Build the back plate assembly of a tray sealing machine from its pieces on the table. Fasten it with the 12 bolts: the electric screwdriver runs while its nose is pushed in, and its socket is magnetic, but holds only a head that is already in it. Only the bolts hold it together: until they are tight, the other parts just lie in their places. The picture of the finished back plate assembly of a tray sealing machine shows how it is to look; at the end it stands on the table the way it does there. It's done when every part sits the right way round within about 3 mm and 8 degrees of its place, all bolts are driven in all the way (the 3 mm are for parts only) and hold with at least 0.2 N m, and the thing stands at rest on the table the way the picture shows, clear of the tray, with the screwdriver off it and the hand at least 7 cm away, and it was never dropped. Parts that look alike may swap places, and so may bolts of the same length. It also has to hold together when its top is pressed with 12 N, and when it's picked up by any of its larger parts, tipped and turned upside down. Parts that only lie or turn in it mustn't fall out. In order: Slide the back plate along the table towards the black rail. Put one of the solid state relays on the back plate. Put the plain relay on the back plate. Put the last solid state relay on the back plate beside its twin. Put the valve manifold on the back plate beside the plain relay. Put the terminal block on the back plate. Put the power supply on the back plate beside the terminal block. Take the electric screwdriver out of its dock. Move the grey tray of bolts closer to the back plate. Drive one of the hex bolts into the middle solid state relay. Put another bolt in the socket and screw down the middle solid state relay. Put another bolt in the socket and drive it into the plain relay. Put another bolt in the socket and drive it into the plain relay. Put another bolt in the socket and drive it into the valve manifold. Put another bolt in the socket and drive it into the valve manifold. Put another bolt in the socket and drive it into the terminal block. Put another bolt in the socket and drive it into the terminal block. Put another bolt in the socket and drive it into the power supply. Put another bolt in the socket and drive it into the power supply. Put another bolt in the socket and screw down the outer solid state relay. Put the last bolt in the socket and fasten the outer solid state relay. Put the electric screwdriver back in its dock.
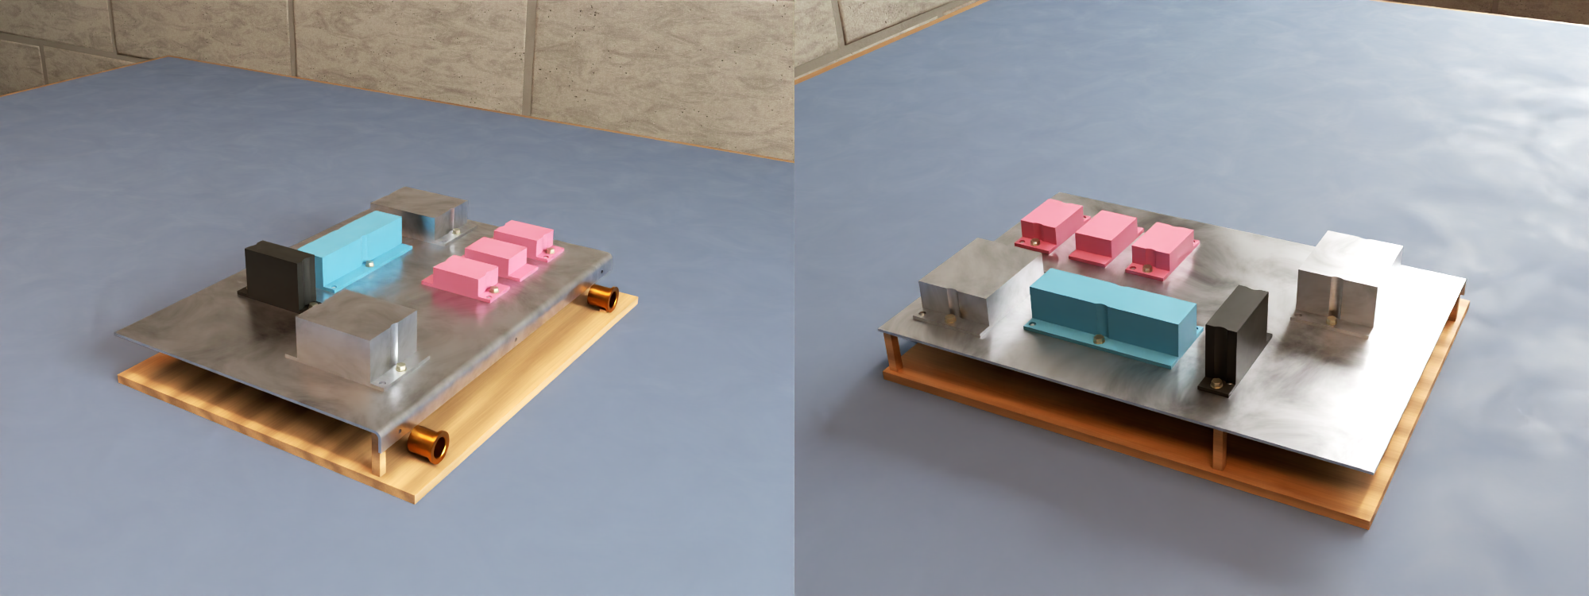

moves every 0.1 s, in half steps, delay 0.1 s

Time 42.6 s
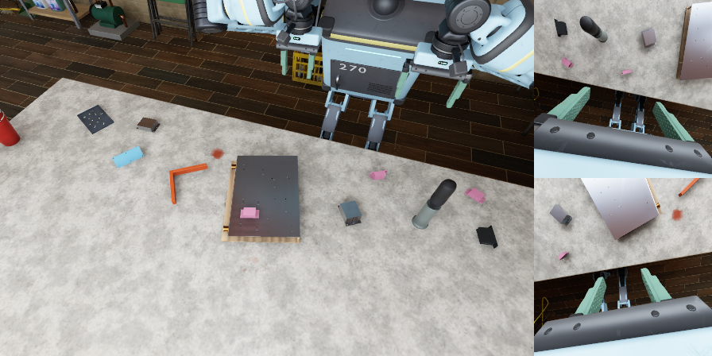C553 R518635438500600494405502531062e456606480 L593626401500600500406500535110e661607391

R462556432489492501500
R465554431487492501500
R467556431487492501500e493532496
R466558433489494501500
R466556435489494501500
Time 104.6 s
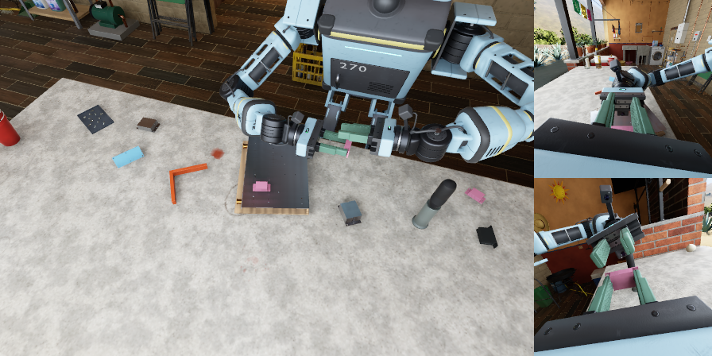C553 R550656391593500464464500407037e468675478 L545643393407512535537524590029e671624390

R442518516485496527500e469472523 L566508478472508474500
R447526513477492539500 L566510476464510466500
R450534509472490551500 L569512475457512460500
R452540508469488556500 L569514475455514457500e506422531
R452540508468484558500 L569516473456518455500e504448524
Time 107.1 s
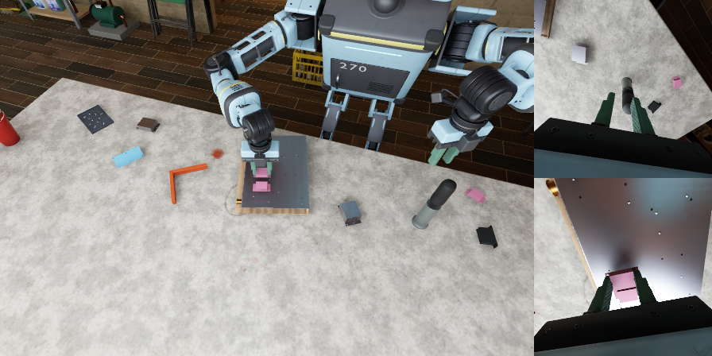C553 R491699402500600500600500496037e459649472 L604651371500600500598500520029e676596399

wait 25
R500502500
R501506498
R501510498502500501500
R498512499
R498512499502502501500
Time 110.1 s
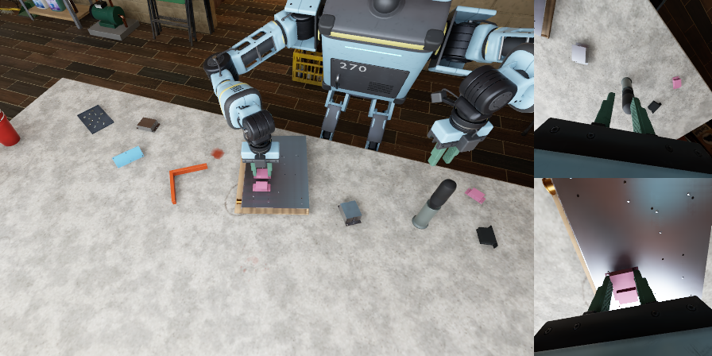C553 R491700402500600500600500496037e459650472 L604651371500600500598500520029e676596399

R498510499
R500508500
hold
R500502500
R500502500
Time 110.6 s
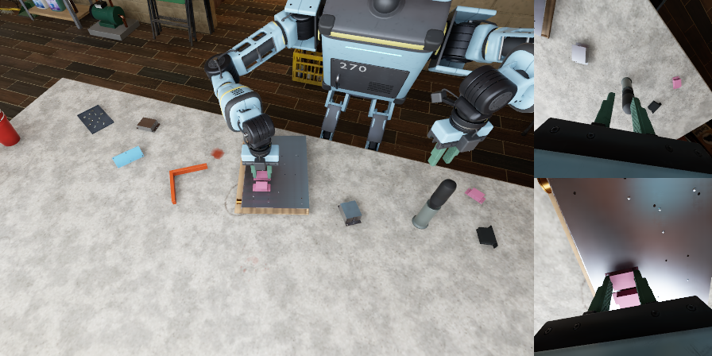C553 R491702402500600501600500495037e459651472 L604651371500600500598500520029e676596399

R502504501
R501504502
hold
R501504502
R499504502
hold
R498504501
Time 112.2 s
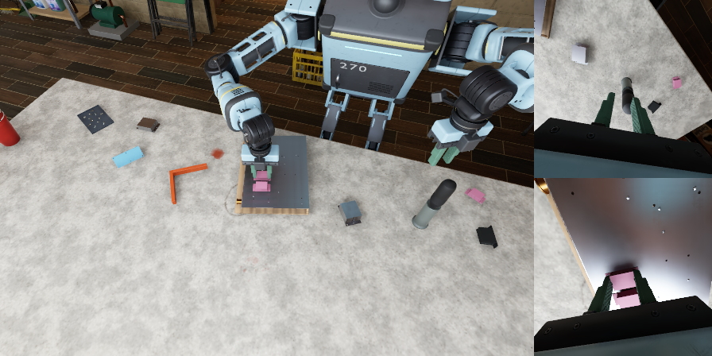C553 R491703402500600500600500494037e459651472 L604651371500600500598500520029e676596399

hold
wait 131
R499510502502506499514 L501500498500500500532
R499508502502502499509 L505500495500502500500
R499504502502496501500 L517500492
R502496501500494500500 L533502486500504500500
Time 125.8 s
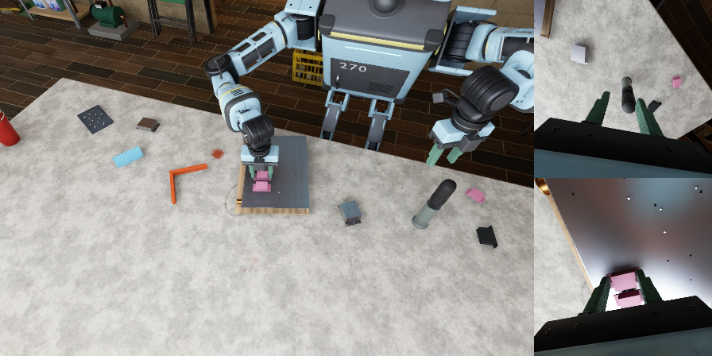C553 R490703402500600501600500493046e459652472 L605650371500600500598500519053e676596399

R501490498 L549502480500506500500
R499480498 L564502469500506500500
R500470500 L577498460500508500500
R500460500500504500500 L584498458500508500500
R498452499500510500500 L585500460500508500500
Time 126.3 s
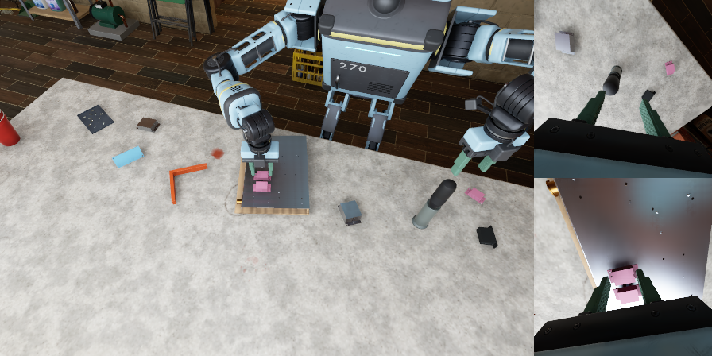C553 R490698402500600501600500495046e459650472 L621650363500600500599500513061e686600402

R498450499500522500500e497474495 L586500463498510499500
R500456500500536500500 L588500463499510498500
R500464500500550500500 L582506464501508498500
R500472500500562500500 L571518465500508500500
R501478498499564502500 L555536471500508500500
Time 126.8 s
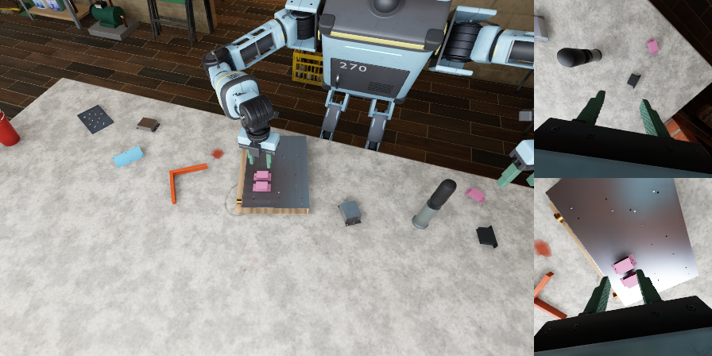C553 R490686402501600501593500463046e458645471 L645651352500600500600500504061e697606407

R502482501499560502500 L541556480500508500500e515520506
R500488500500546500500 L526574486498510499500
R498492499498530499500 L519584491498510499500
R500494500500516500500 L514590493500508500500
R500498500500506500500 L512592495500508500500
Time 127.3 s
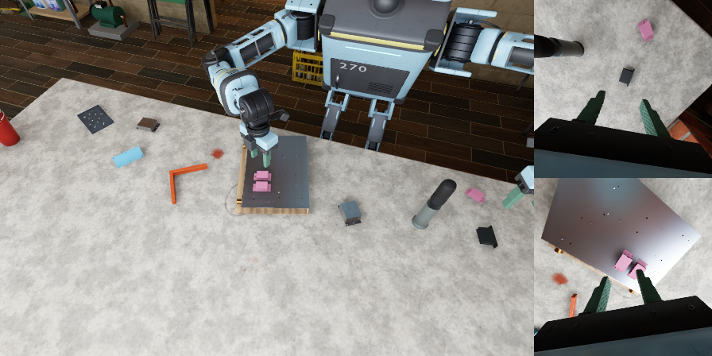C553 R490682402500600499568499427046e458644471 L654670348500600500600500495061e701614409

L511594497500508500500e503524497
L511594497500508500500
L509586496498508499500
L509576496498508499500
L507554496500506500500
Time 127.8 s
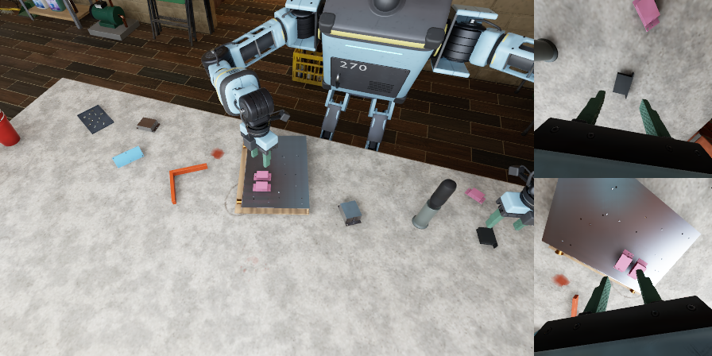C553 R490682402500600500567499426046e459644471 L657695347500600500599500488061e701621407

L505536497500504500500
L502520499
L500508500
hold
hold
hold
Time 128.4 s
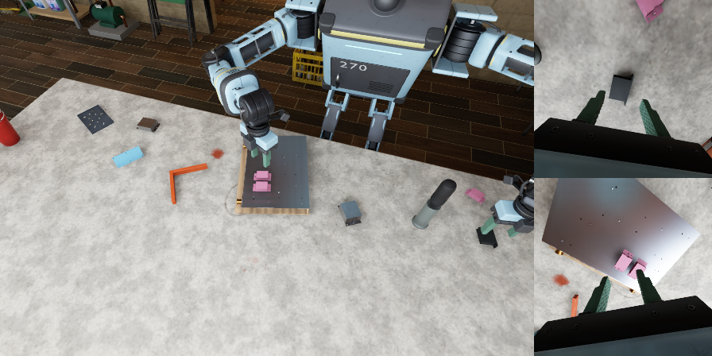C553 R490682402500600499567499426046e459644471 L657702346500600500599500485061e700624406

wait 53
L500502500500500500494
L498506501
L497510505
L494518507
L494524507
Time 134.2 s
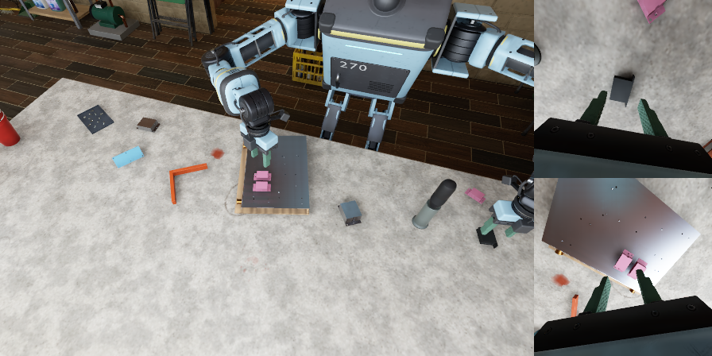C553 R490682402500600500567499426046e458644471 L657703347500600500599500485055e700625406

L497528505
L499528504
L499526502e495502497
L500520500
L500514500
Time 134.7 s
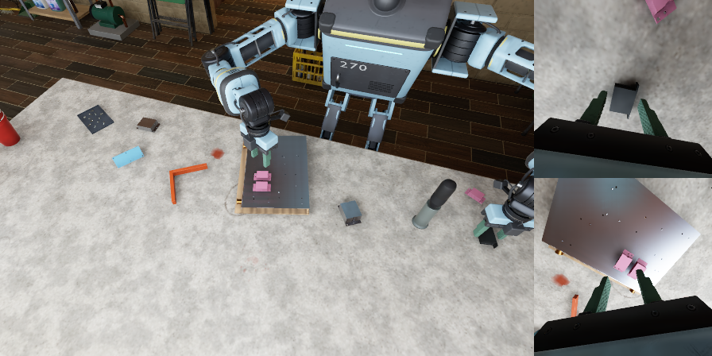C553 R490682402500600500567499426046e459643471 L656710348500600500599500485055e699627405

L499508502
hold
L500500500
L500500500500500500460
L500500500500500500460
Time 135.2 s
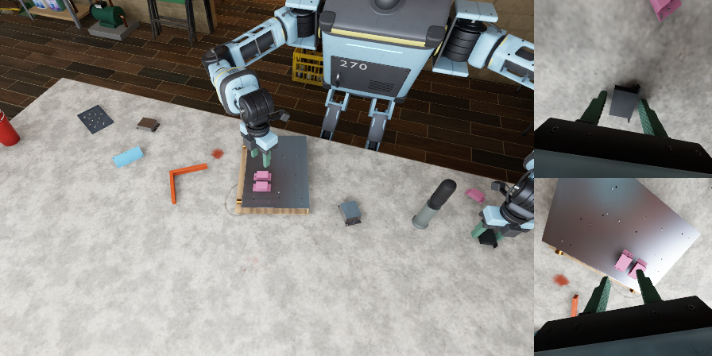C553 R490682402500600500567499426046e459643471 L656712348500600500599500485055e699627405

L500500500500500500460
L500500500500500500490
L500500500500500500490
L500500500500500500490
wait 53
R500500500500502500521
R504498499501504498500 L500494500
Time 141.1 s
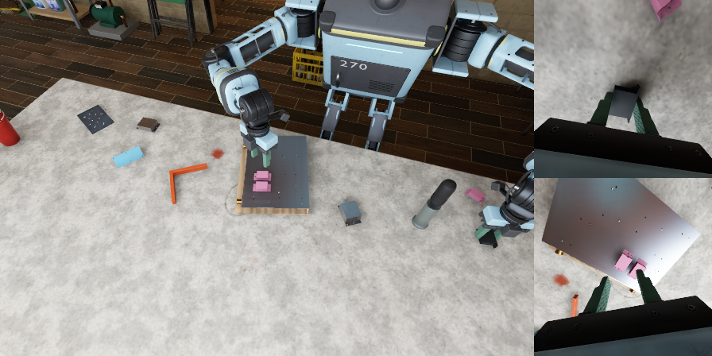C553 R490682402500600500567499426046e459643471 L656712348500600500599500485037e699627405

R509496498499506496500 L500486500
R515492498498510493500 L501470498
R521490499499514489500 L500454500
R528488497499516487500 L498436501501502502500
R532488496497518487500 L495424503501502504500
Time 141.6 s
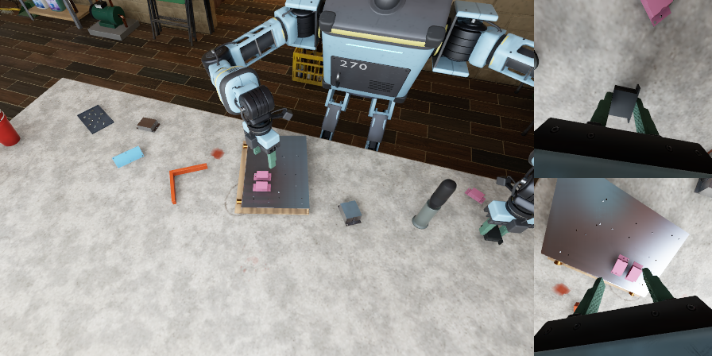C553 R494680402507600498560494420067e459643471 L656704348500600500599500485037e700625406

R532486496498520485500 L488414505503502505500
R532484498498522485500 L483408508504502507500
R532484496498520485500 L480404507504502509500e504470507
R530486496498520485500 L480404507503502511500
R531484494498520485500 L478404506505502512500
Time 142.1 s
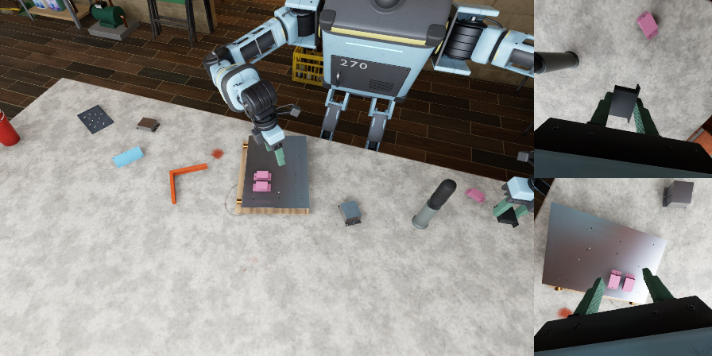C553 R503676401520598493542485410067e460644471 L652679350493600502598508483037e703619409

R530486496500520484500 L477408508505504512500
R530484496500520484500 L475402508503504511500
R530486498502520484500 L477402510505504512500e488468499
R530484496502518484500 L474406512505504512500
R532482496502518484500e501502498 L470412511503502511500
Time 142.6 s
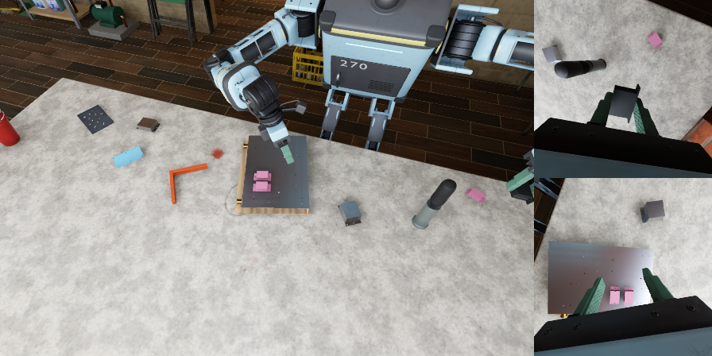C553 R511672400533594489521481404067e460647470 L646653352482598507596519480037e702612409

R532480496500520484500 L457428513503502511500
R531486500503520482500 L447450521506504510500
R530486498503518482500 L433468528503504511500
R530484496503518482500 L419482532503502511500
R532484496505518483500 L411494539505502512500
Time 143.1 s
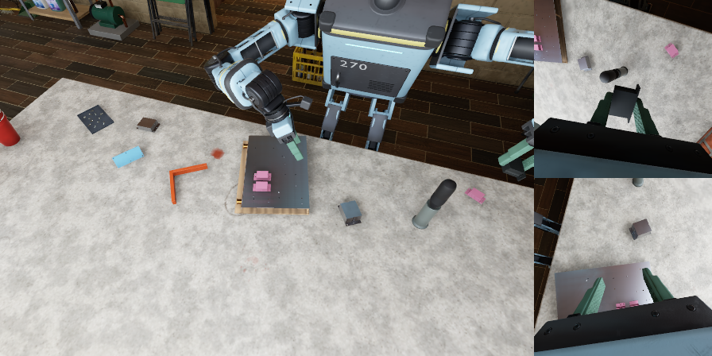C553 R520667399545588484500481402067e460648470 L631637358472595510593530478037e697606407

R532484496505516483500 L409498540503504513500e478490488
R533484494505516483500 L409498540503504513500
R530484496507516481500 L409498538503502513500
R528482495507516481500 L409500538503502513500
R530484496507516481500 L409500538503502511500
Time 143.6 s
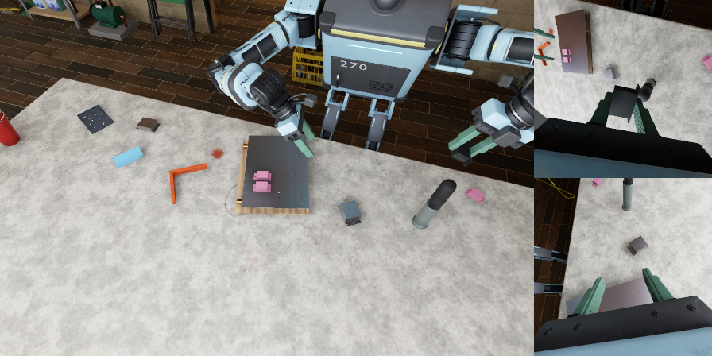C553 R529663398556580480482489402067e462651469 L606637369462591514588541477037e690604403

R532484498507516481500 L407498537503502511500e460488481
R528486497507516483500 L408498536503504513500
R524490496504514486500 L407496537503504513500
R522496495503510488500 L407498537503502513500
R520502495502506492500 L412504537503502513500e453494483
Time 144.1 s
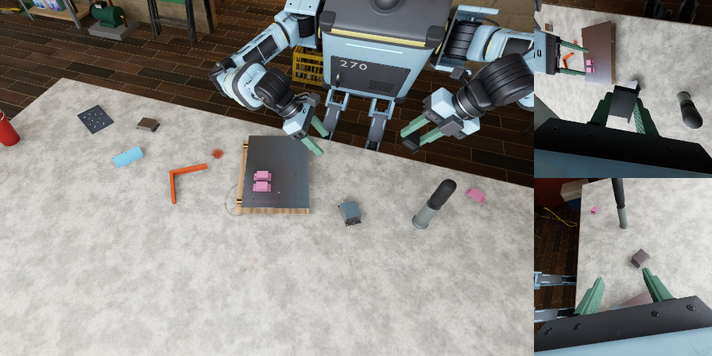C553 R536659396565572476467498406067e463653468 L580636379452586518583551476037e679601398

R516508494 L418516534503502513500
R514512493501502498500 L428532531503502513500
R514514495 L438550525503502513500
R512514495500500500500 L449568520503502513500
R512514495 L460582516503502513500
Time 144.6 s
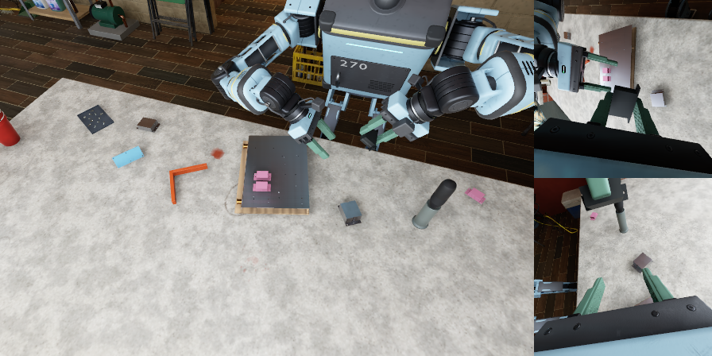C553 R541662395566570475465500406067e465655467 L559645387443579521576561476037e667604393

R514514495 L467588514501502513500e485544486
R514512495 L470588513501502511500
R512510495 L474578512501502511500
R507512496 L481566509502502509500
R505506497 L486544505500502506500
